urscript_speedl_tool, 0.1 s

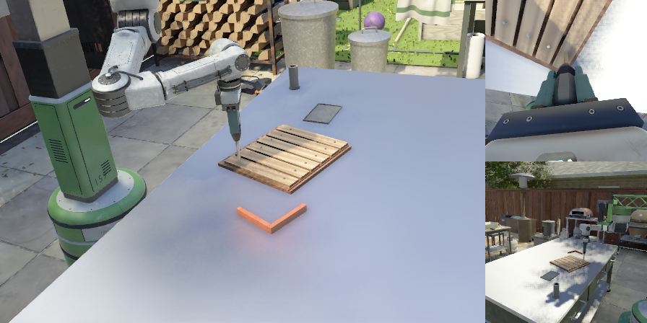R -91 657 1356, 0 100 0, -7 0 -100, 31. Base. Camera 1559, -5 50 87, 99 10 0

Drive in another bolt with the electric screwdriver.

speedl(in_tool([0.000, 0.000, 0.000, 0.00, 0.00, 0.00]), a=5)
rq_move(255)
set_base([0.000, 0.000, 0.00])
